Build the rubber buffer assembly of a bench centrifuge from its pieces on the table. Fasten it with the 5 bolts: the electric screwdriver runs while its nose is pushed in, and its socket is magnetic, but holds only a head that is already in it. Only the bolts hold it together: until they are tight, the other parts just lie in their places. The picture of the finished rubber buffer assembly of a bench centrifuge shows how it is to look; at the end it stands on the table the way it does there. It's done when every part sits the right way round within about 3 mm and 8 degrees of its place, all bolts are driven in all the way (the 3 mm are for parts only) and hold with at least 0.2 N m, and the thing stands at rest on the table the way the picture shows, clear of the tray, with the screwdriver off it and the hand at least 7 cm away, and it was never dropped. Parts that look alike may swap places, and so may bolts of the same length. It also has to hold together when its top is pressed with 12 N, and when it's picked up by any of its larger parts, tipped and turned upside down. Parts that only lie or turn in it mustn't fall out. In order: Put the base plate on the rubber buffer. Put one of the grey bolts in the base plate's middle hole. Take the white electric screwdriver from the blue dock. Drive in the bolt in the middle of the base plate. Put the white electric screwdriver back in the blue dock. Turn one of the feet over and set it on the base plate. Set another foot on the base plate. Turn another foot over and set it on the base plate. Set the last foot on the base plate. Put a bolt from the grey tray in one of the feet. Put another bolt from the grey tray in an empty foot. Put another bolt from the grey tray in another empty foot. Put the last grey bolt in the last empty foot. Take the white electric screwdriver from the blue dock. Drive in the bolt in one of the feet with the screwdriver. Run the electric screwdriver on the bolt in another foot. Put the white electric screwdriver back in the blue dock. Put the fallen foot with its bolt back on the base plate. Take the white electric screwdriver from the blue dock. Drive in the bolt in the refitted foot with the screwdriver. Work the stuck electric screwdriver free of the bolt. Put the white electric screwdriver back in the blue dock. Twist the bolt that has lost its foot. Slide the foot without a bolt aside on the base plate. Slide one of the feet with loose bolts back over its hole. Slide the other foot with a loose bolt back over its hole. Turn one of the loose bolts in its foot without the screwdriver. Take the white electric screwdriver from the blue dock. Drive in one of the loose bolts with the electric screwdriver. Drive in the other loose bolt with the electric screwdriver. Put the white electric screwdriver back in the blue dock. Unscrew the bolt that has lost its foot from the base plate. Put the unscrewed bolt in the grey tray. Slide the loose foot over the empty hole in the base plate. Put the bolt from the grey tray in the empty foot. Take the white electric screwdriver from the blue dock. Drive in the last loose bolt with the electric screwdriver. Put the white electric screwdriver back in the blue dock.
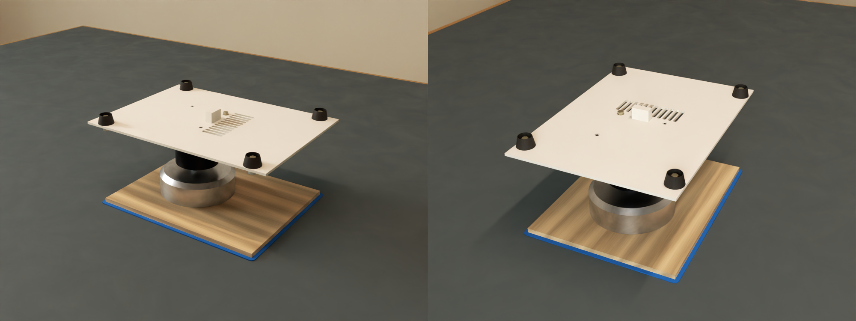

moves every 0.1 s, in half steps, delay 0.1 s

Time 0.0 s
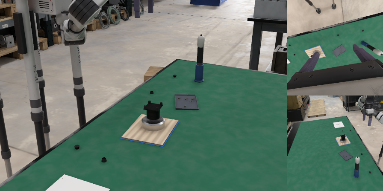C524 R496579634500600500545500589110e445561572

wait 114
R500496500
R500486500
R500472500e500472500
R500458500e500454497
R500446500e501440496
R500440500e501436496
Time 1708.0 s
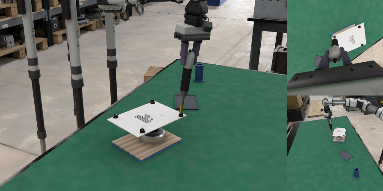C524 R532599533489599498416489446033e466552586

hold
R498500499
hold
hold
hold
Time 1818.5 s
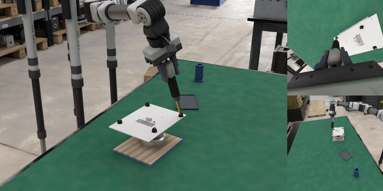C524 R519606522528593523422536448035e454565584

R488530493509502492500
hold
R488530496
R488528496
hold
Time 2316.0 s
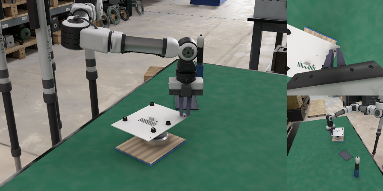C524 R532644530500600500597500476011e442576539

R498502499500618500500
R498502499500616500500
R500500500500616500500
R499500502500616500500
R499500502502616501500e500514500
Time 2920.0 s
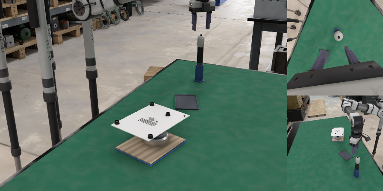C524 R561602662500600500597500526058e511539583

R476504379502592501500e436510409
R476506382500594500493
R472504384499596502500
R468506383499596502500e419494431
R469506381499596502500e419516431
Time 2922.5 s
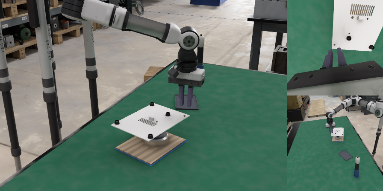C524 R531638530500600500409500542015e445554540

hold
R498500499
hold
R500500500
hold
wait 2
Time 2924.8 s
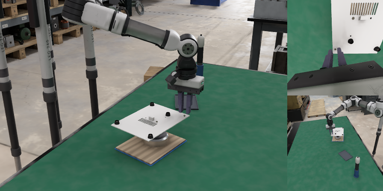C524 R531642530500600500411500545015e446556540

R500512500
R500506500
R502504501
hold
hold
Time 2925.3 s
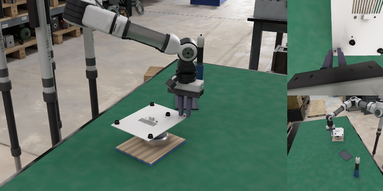C524 R531645530501600500411500545015e446557540

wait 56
R500498500
R498496499
hold
hold
hold
hold
hold
hold
hold
hold
hold
hold
hold
R500500500500500500484
hold
hold
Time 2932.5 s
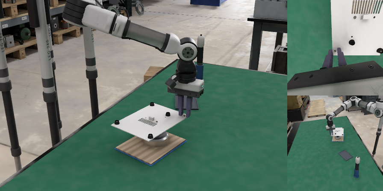C524 R531644530501600500411500545015e446557540

hold
hold
hold
hold
hold
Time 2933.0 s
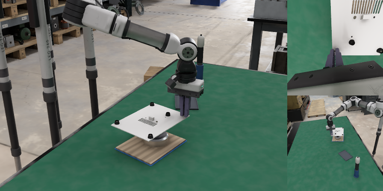C524 R531644530501600500411500545004e446557540

hold
hold
hold
hold
hold
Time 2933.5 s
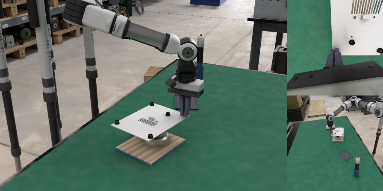C524 R531644530500600500411500545004e446557540

hold
hold
hold
hold
R500498500
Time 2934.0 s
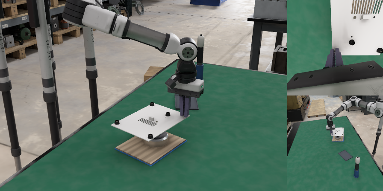C524 R531644530500600500411500545004e446557540

hold
hold
R501496498500498500500
hold
hold
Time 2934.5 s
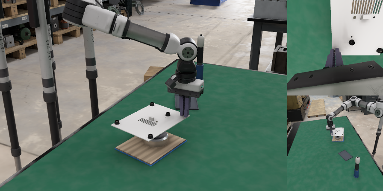C524 R531644530500600500411500545004e446557540

R502496501498498499500
R502498501
hold
hold
hold
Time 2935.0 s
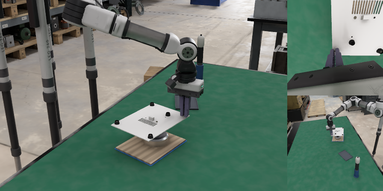C524 R531644530501600500410501544004e446557540

R502498501500498500500
hold
hold
R499498502
R499498502500498500500
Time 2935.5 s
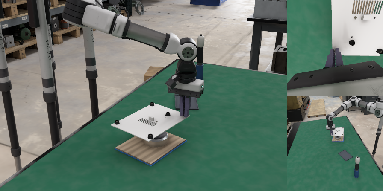C524 R531644530501600500410500544004e446557540

hold
R499498502500498500500
hold
R500496500
hold
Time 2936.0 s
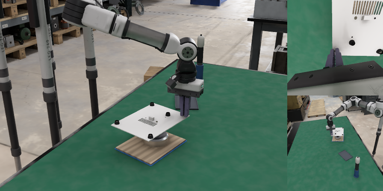C524 R531644530501600500410501543004e446557540

R502498501500498500500
hold
hold
R500498500
R500498500500498500500
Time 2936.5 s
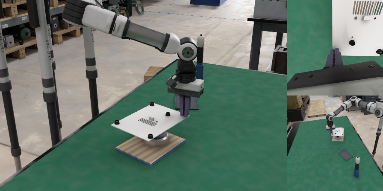C524 R531644530501600500410501543004e446557540

hold
R499498502
hold
R499498502500498500500
hold
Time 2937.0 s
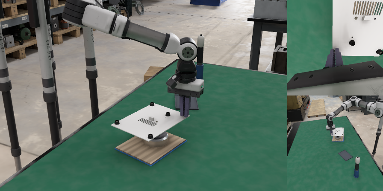C524 R531644530501600500409501542004e446557540

hold
hold
R499498502500498500500
hold
hold
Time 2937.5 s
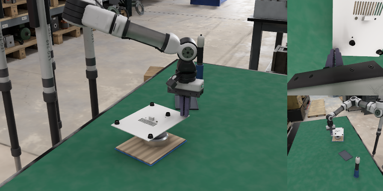C524 R531644530501600500409501541004e446557540

hold
hold
R500498500500498500500
hold
hold
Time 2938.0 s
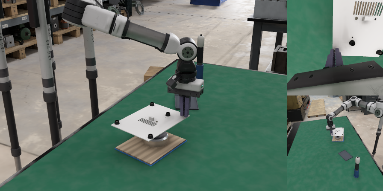C524 R531644530501600500409501541004e446557540

R497498500500498500500
hold
R499498502
hold
R500498500
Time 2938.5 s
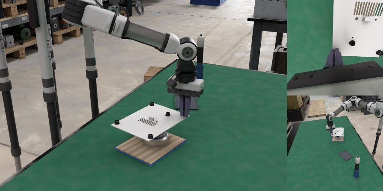C524 R531644530501600500408501540004e446557540

R500498500500498500500
hold
R500498500500498500500
hold
hold
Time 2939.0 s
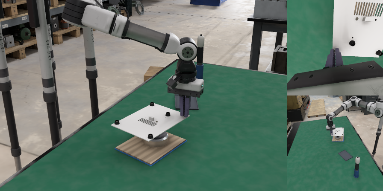C524 R531644530501600500408501540004e446557540

R500498500500498500500
hold
R500498503
hold
R500498500500498500500
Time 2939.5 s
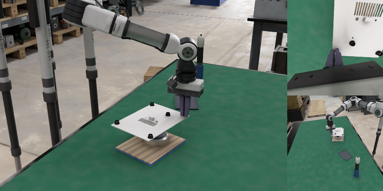C524 R531644530501600500408501539004e446557540

hold
hold
hold
R500498500500498500500
hold
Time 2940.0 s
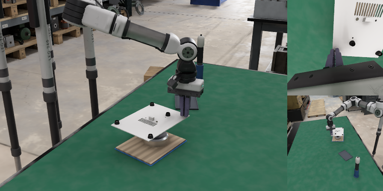C524 R531644530501600500408501539004e446557540

hold
hold
R500498500500498500500
hold
hold
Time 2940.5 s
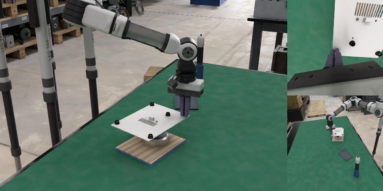C524 R531644530500600500407500538004e446557540

hold
hold
R500498500500498500500
R501500498
hold
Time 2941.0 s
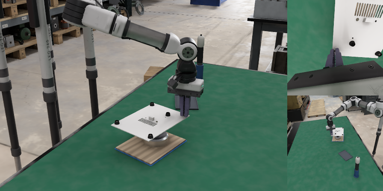C524 R531644530500600500407500537004e446557540

hold
R503500500498498499500
hold
hold
R500498500
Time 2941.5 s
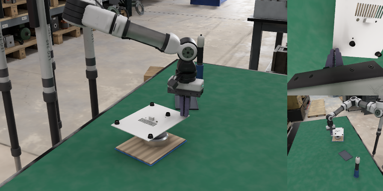C524 R531644530501600500407500536004e446557540

R500498500500498500500
hold
hold
hold
hold
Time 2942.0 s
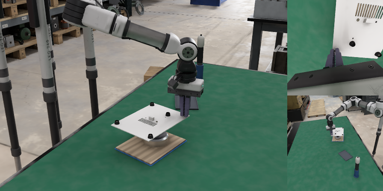C524 R531644530500600500407500536004e446557540

hold
hold
hold
hold
hold
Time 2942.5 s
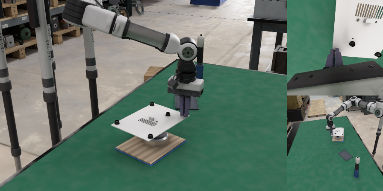C524 R531644530500600500407500536004e446557540

hold
hold
R500498500500498500500
hold
hold
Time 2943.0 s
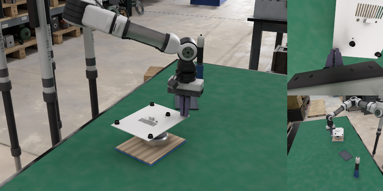C524 R531644530500600500406500535004e446557540

hold
R500498500500498500500
hold
hold
hold
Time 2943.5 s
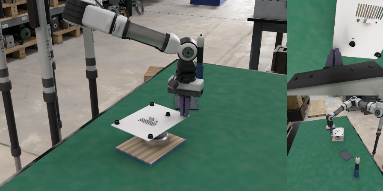C524 R531644530500600500406500535004e446557540

hold
R500500500500498500500
hold
hold
hold
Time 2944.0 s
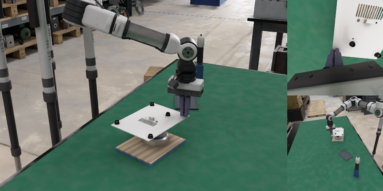C524 R531644530500600500406500534004e446557540

R500500500500498500500
hold
hold
hold
R500500500500498500500
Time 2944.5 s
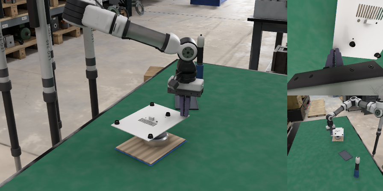C524 R531644530500600500406500534004e446557540

hold
hold
hold
hold
R500500500500498500500
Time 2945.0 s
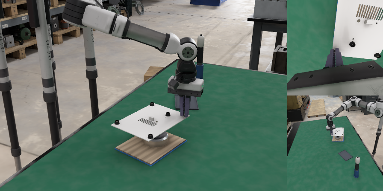C524 R531644530500600500406500533004e446557540

hold
hold
hold
R499500502500498500500
hold
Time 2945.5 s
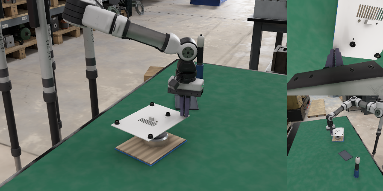C524 R531644530500600500405500532004e446557540

R500500500
R498500499500498500500
hold
R500500500
hold
